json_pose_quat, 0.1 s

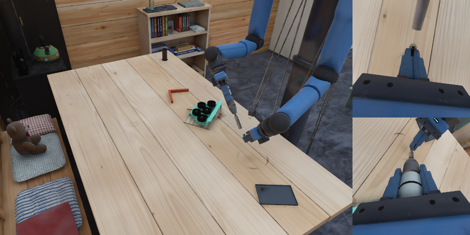R 405 1 236, -1 71 -71, 64 55 54, 36. L 402 153 109, 1 -59 -80, -100 -3 0, 5. Base. Camera 1120 783 891, -39 -70 -60, -88 48 1
{"right": {"position": [0.405, 0.001, 0.236], "rotation": [0.132, -0.314, -0.869, -0.358], "gripper": 0.036}, "left": {"position": [0.402, 0.153, 0.109], "rotation": [0.219, 0.681, -0.662, 0.223], "gripper": 0.005}, "base": [0.000, 0.000, 0.000]}

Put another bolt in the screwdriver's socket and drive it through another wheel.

{"right": {"position": [0.405, 0.007, 0.231], "rotation": [0.131, -0.313, -0.869, -0.360], "gripper": 0.000}, "left": {"position": [0.402, 0.143, 0.111], "rotation": [0.227, 0.669, -0.668, 0.234], "gripper": 0.000}}
